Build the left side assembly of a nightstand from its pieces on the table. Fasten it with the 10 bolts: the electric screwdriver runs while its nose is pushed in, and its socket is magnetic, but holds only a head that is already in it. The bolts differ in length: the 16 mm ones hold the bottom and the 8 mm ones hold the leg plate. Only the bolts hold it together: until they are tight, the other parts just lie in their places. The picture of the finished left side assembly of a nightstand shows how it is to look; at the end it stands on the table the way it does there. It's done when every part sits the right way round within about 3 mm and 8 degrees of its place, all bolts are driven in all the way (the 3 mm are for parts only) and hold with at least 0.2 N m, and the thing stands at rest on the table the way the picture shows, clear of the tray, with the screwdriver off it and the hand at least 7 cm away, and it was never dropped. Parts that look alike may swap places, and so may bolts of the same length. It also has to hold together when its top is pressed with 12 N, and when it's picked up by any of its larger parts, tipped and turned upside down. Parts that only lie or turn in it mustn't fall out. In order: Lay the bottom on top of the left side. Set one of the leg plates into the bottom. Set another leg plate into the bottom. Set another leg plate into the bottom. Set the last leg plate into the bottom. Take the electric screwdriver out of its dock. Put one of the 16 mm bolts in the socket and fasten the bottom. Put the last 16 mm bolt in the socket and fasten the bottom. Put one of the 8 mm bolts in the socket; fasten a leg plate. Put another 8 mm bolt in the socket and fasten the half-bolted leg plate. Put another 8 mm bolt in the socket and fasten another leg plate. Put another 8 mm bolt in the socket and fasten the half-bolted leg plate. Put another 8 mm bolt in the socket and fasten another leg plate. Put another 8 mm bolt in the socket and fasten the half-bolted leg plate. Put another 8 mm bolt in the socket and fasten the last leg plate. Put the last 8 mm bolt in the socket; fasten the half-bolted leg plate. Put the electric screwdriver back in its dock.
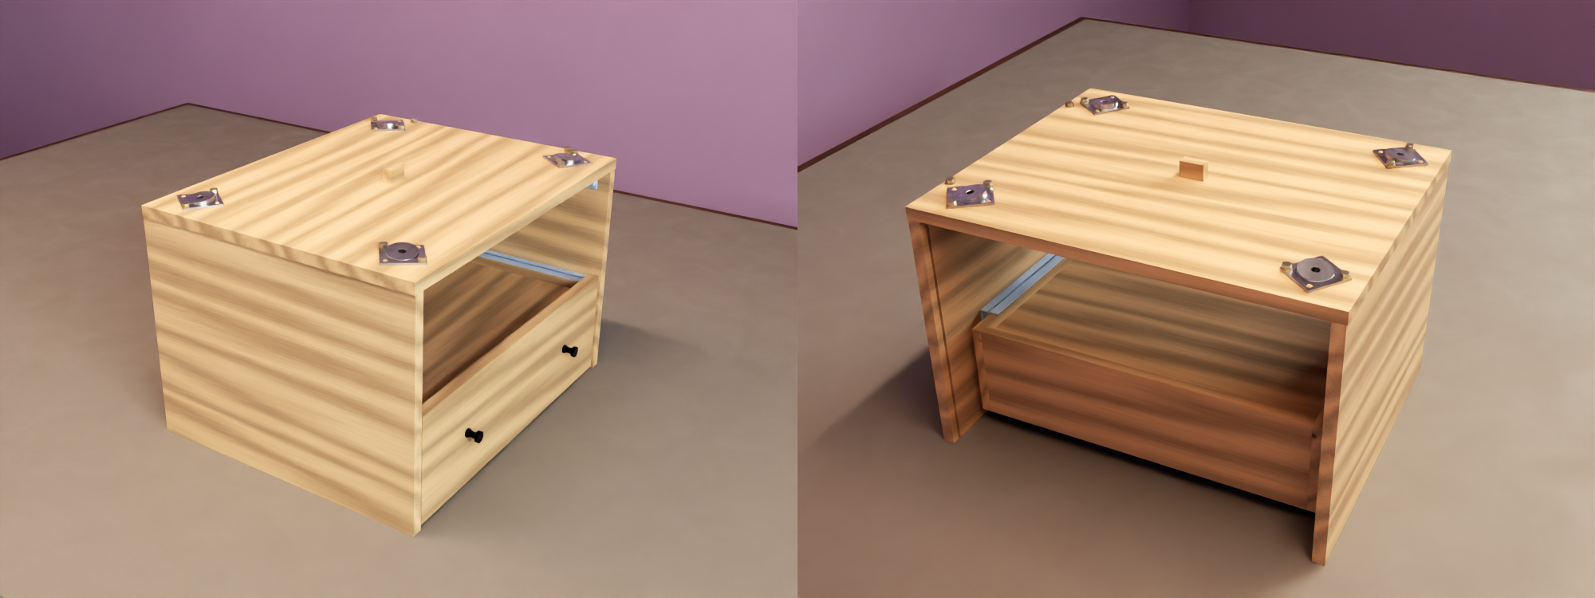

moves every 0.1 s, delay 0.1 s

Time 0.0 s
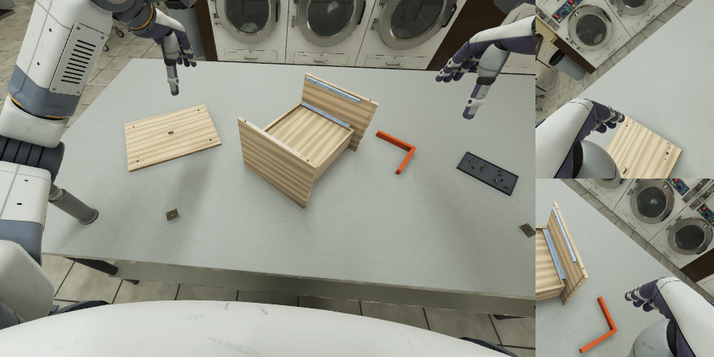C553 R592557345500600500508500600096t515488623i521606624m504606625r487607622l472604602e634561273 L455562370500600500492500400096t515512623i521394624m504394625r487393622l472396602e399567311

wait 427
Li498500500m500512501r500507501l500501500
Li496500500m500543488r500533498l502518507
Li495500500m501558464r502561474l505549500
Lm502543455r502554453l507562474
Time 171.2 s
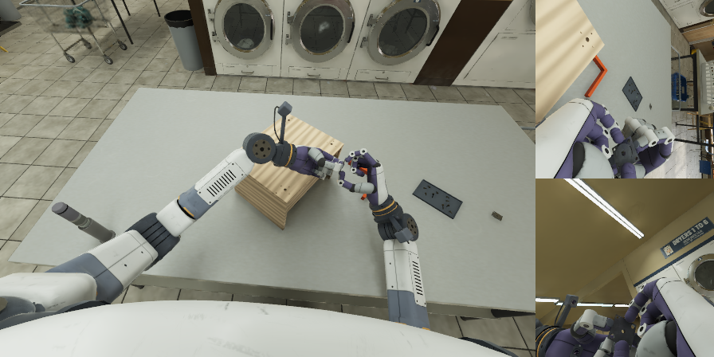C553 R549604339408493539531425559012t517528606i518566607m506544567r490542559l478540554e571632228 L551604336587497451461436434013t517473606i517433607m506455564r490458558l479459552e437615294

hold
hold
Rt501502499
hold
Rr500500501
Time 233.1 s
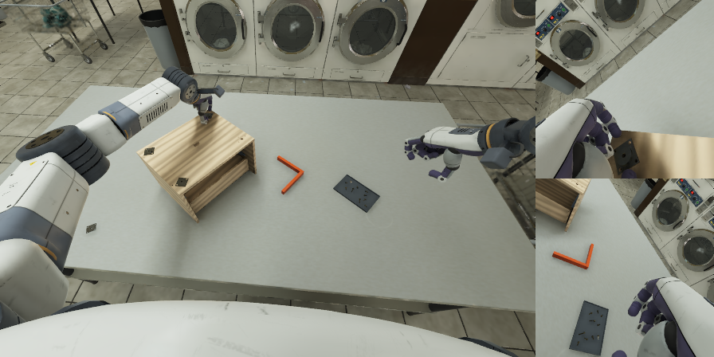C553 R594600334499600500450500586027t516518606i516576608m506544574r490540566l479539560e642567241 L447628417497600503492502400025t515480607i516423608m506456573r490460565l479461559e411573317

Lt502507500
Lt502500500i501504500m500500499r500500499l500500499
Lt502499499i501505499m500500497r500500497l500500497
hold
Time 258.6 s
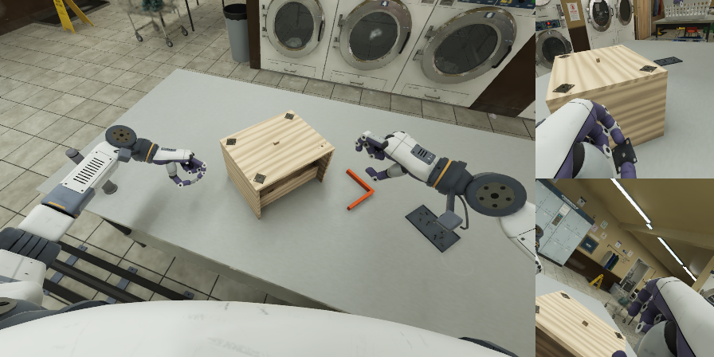C553 R555593333447571547450430550027t516518606i516576608m506544574r490540566l479539560e635587231 L449633346544580458416521450012t517472607i517434607m506456567r490458560l479459554e389599278

R475497500511495509500 L543468495485493488500
R475497500511495510500 L543469495485493488500
R475498499511495510500 L543469495486493488500
R475497499511495509500 L543470494485493488500
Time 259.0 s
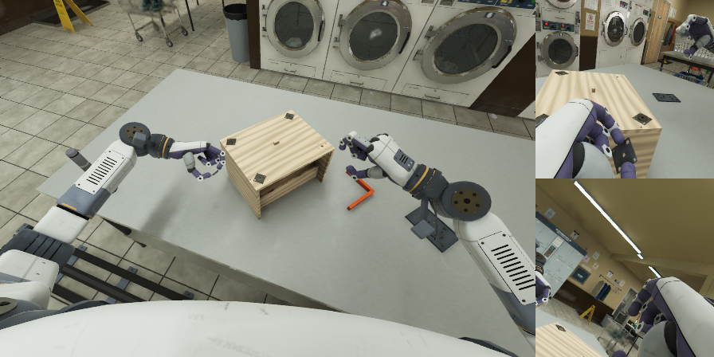C553 R544591333435555552457417535027t516518606i516576608m506544574r490540566l479539560e621606231 L468619344560561449425522438012t517472607i517434607m506456567r490458560l479459554e392602279

R476497500511495509500 L543470493485493487500e510509500
R475497501511495510500 L542471493485493487500
R475497501511495510500 L541471494486493488500
R475497500511495509500 L542471494485493488500
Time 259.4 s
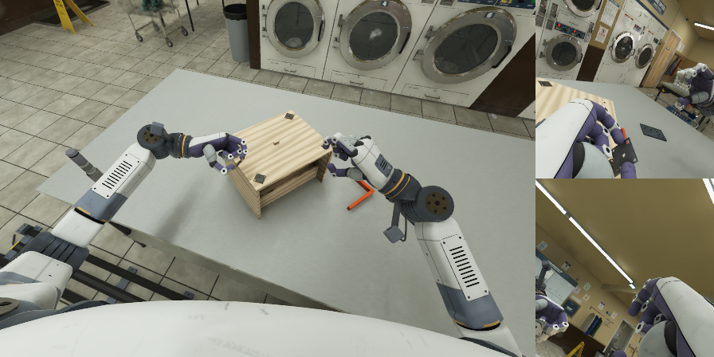C553 R533589334425537554468407518027t516518606i516576608m506544574r490540566l479539560e603621233 L487606341574537445435520427012t517472607i517434607m506456567r490458560l479459554e397606279

R476498500511495509500 L542470494486493488500
R477498501509496508500e464513508 L540472494486494489500
R478498502508496507500 L536474494488494490500
R480499504506497505500 L526481495491495493500
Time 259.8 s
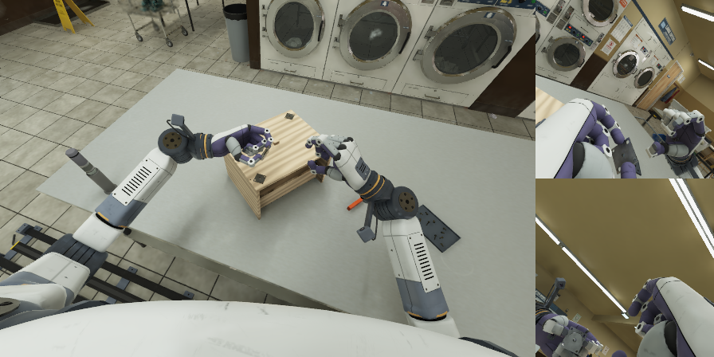C553 R523587334418519554479402502027t516518606i516576608m506544574r490540566l479539560e585629235 L504593339583513446445514418012t517472607i517434607m506456567r490458560l479459554e404611280

R482500506505498504500e481504510 L516488497494497495500
R483501506503499503500e493501510 L508495499
R486501506502499502500e501499509 Lt499497498
R489502506
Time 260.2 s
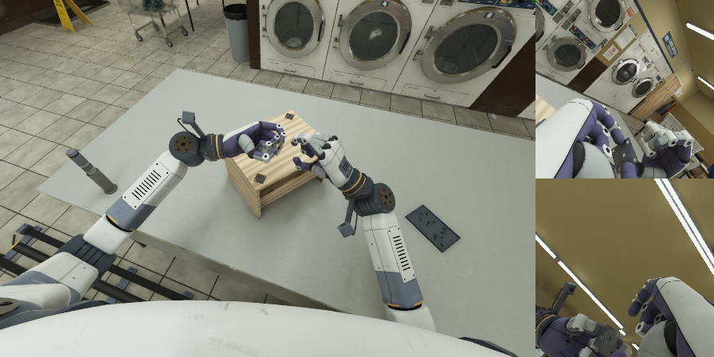C553 R515587336415511552484401495027t516518606i516576608m506544574r490540566l479539560e577631239 L511588338586504449449511415012t517472607i517434607m506456567r490458560l479459554e407613280

R491502504
R495501502 Lt500498499
hold
hold
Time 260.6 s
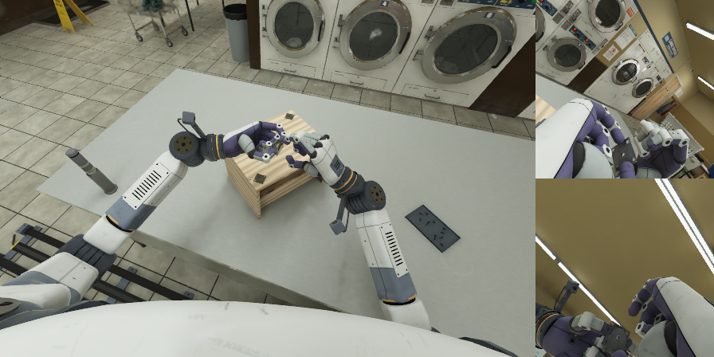C553 R512588337415510552485401495027t516518606i516576608m506544574r490540566l479539560e576631242 L511588338586504449449511415012t516472606i517434608m506456567r490458560l479459554e407613280

hold
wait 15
Lt501499500
hold
hold
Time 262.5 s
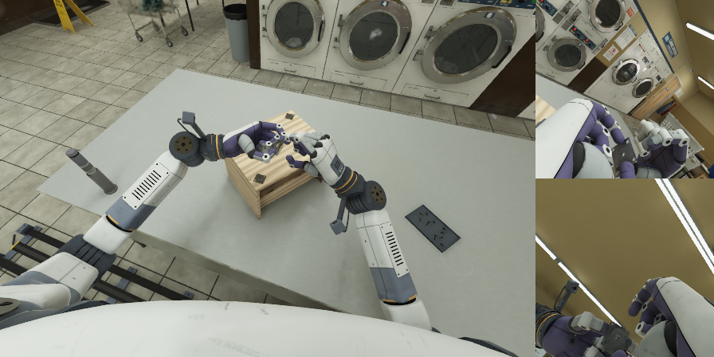C553 R512588337415511552485401495027t516518606i516576608m506544574r490540566l479539560e576631242 L511588338586505449449511415012t516472606i517434608m506456567r490458560l479459554e407613280

hold
Lt500498499
R499501501501500502500e498501501
R498502502503500504500
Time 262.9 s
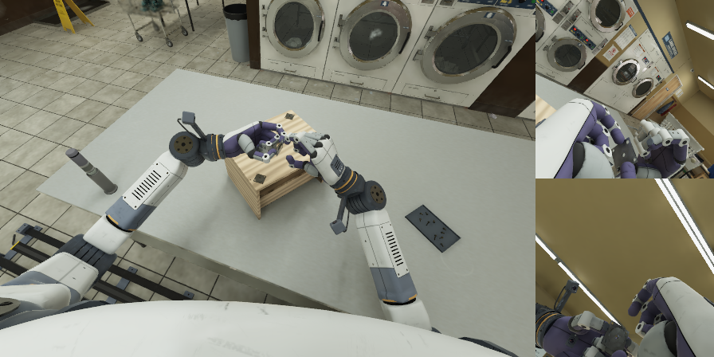C553 R512588337415511552485401495027t516518606i516576608m506544574r490540566l479539560e576631242 L511588338586505449449511415012t517472606i517434608m506456567r490458560l479459554e407613280

R497503503504500506500e489502501
R496503503504501506500
R495502503504500505500
R494501504e492501505
